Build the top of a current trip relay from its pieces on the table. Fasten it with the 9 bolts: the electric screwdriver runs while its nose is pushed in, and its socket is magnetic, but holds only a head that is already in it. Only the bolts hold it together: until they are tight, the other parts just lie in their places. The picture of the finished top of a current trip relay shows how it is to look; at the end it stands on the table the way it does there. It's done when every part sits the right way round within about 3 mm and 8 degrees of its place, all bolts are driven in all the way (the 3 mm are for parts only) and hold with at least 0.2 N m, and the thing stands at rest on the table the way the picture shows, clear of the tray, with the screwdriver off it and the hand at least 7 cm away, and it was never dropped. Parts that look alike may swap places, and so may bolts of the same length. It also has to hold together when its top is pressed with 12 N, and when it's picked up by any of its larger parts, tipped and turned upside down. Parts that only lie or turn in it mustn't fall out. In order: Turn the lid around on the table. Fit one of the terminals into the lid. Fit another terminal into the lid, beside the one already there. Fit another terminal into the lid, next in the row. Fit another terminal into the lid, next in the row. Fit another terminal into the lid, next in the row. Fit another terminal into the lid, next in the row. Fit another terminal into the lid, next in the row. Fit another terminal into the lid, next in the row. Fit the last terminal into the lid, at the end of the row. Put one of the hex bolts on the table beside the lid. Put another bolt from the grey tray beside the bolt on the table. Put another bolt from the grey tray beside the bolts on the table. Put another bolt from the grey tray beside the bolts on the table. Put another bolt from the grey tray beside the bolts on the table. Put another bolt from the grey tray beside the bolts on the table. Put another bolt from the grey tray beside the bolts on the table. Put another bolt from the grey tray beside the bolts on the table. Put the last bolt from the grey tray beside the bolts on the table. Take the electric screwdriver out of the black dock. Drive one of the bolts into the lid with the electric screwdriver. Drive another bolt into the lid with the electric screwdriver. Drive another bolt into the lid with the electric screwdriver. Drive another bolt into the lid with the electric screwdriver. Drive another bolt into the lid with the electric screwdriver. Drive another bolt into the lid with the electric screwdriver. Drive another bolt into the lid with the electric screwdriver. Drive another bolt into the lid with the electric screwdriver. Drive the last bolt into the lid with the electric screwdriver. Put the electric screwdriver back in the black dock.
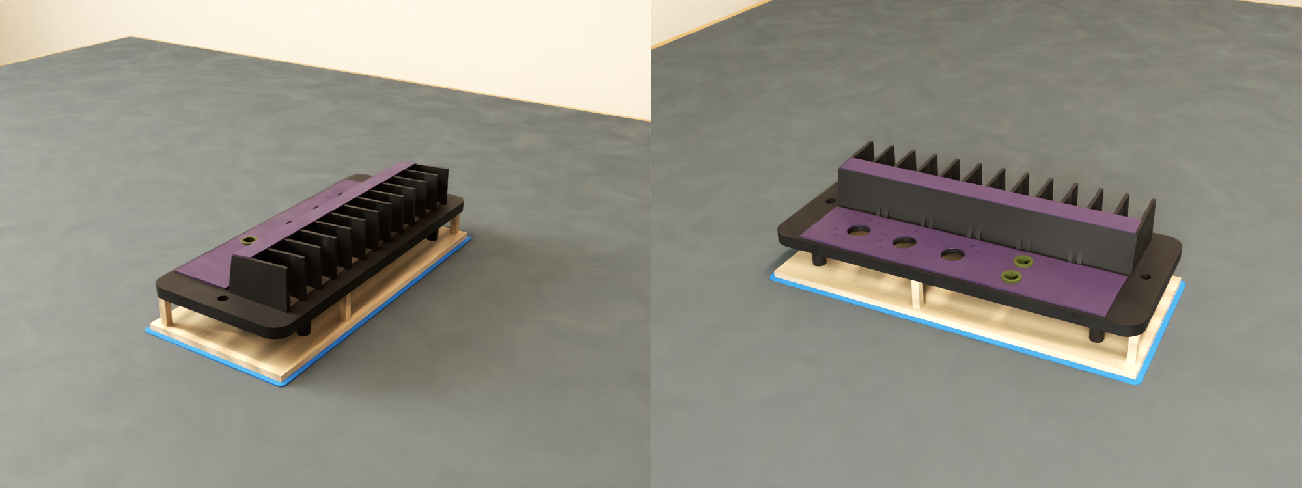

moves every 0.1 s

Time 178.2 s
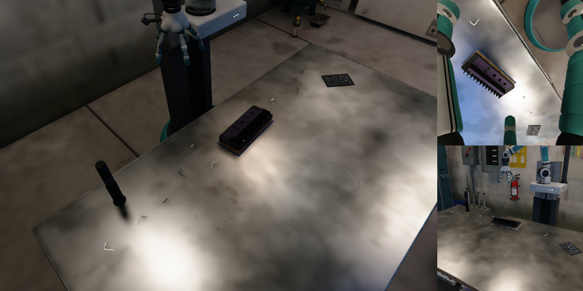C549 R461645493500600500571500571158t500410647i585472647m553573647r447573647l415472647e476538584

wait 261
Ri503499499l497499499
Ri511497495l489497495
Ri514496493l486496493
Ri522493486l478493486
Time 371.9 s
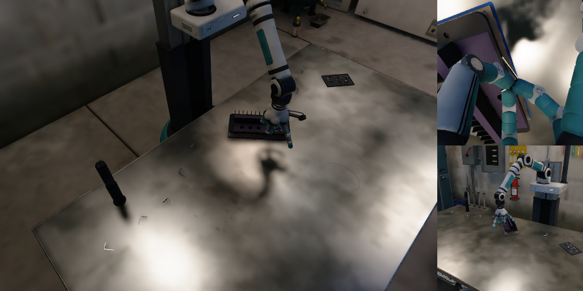C549 R559723465501600508402502482001t500494632i602467638m507507633r494507633l399467638e519590523

R519498510501537503500
R514498507501529502500
R509499505501520502500
R505499503500510501500
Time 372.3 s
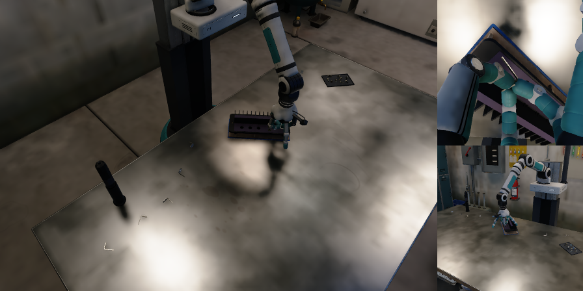C549 R565723468501600509403499523001t500494632i602467638m507507633r494507633l399467638e523591525

R502499501500503500500
hold
R498499500500500500500
R499499501
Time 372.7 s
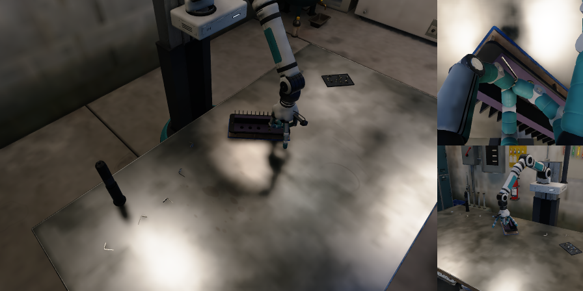C549 R566723468501600509404498528001t500494632i602467638m507507633r494507633l399467638e523591525

hold
hold
R499499500
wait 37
R499501500500499500500
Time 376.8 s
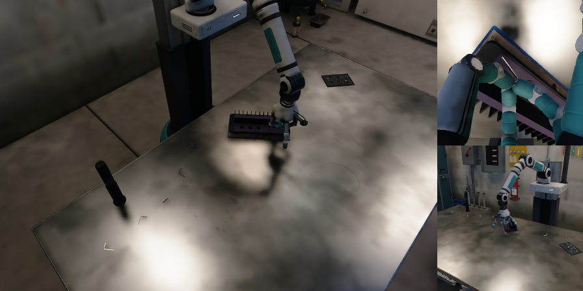C549 R566723468500600509404498528001t500494632i602467638m507507633r494507633l399467638e523591525

R499506500499496499500
R499511500499492499500
R499515500499491499500
R499516500499492499500
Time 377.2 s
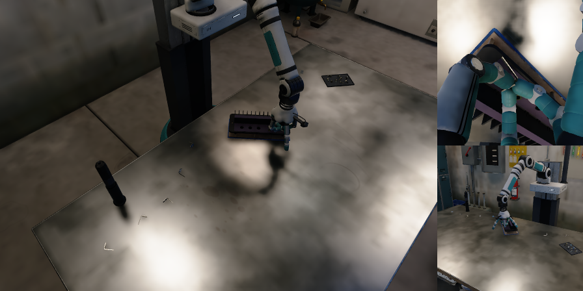C549 R566727468501600508402499519001t500494632i602467638m507507633r494507633l399467638e524594524

R499512500
R499507500
hold
hold
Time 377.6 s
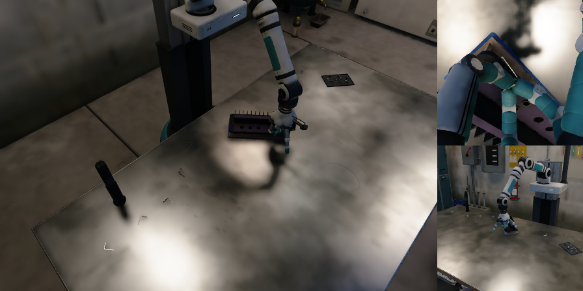C549 R566731468501600508401500516001t500494632i602467638m507507633r494507633l399467638e524597523

hold
hold
R499499500500499500500
hold
hold
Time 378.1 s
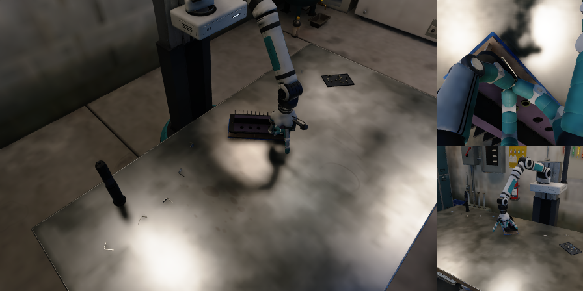C549 R566731468501600508401500515001t500494632i602467638m507507633r494507633l399467638e524597523

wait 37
Rt500501499m498499499r502499499
Rt500501500m499500500r501500500
Rt500499500m500501500r500501500
Rm501501500r499501500
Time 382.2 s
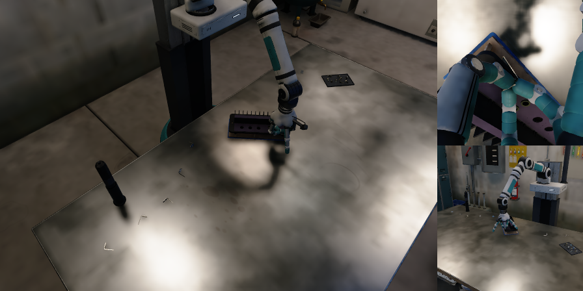C549 R566731468501600508401500515002t500493633i602467638m507507633r493507633l399467638e524597523

Rt500498500m501501500
Rt500498500m501502500r499501500
Rt500495500i505499497m501503500r499503500l495498497
Ri508497494m500502500l492497494
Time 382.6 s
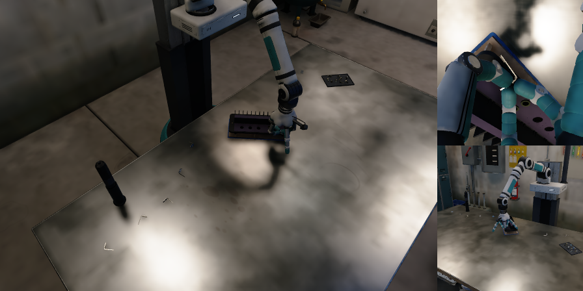C549 R566731468501600508401500515007t500490633i604466636m508510633r492509633l396466637e524597523

Ri508497493l492497493
Ri506498495r500501500l495498495
Rt500497500i504499496m501502500r499502500
R499498501t500495500m502504500r498504500l493498493
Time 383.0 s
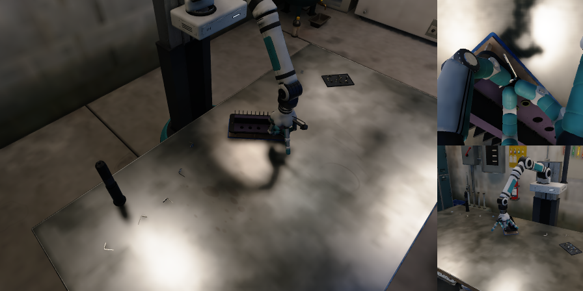C549 R566731468501600508401500515010t500487633i611464631m508510633r492511633l393465634e524597523

R498498501t500495500i501500499
hold
Rl496499496
Rl496499496
Rt500498500m502502500r498502500
R499500501t500495500m503504500r497504500l496499496
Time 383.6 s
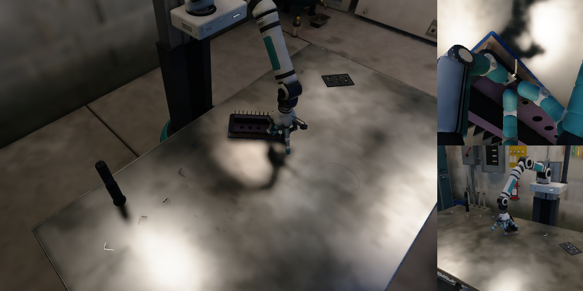C549 R565731468501600508401500515019t500482633i612464629m510514633r490514633l391465632e524597523

hold
hold
hold
hold
Rt500498500m502502500r499502500
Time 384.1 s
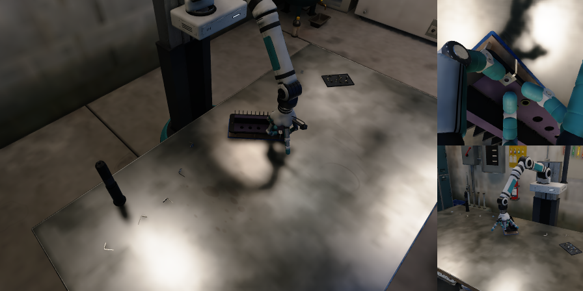C549 R565731468501600508401500515029t500477633i612464629m513518633r487518633l391465632e524597523

R499499500t500497500m502503499r498503499
hold
Rm501502500
hold
R499498500
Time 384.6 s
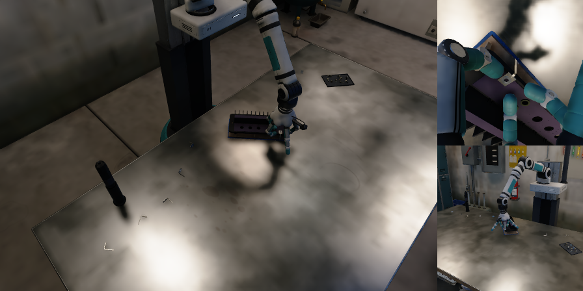C549 R565731468501600508401500515035t500475633i612464629m515521632r485521632l391465632e524597523

R500494500
R500487500
R500482500500498499500
R499481500500492499500
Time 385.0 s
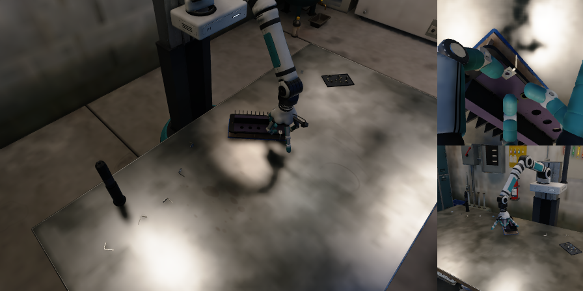C549 R565728468501600508401500515035t500475633i612464629m515521633r485521632l391465632e523594524

R499484500500485499500
R499492501500477498500
R499497502500473498500
R498498501500471498500
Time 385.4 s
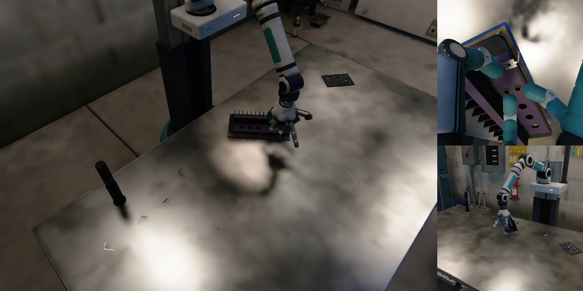C549 R565723468501600508401502484035t500475633i612464629m515521633r485521632l391465632e523591525

R499498501500466497500
R499499500500458496500
R499499500500451496500
R500499500500449495500
